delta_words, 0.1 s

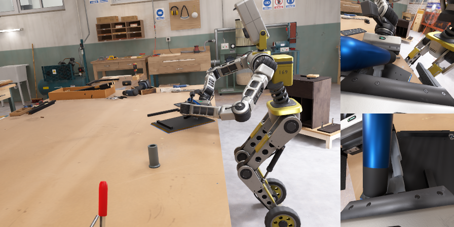R 111 498 1716, -46 58 -68, -83 -1 56, 0. L 159 449 1696, 53 27 80, 82 10 -57, 110. Base. Camera 521, -2 26 97, 100 8 0

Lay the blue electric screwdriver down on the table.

R right 1 down 20 away 3 tipaway 2 cw 1 tipright 2 L left 1 up 2 away 1 tipaway 1 tipright 1 close 1
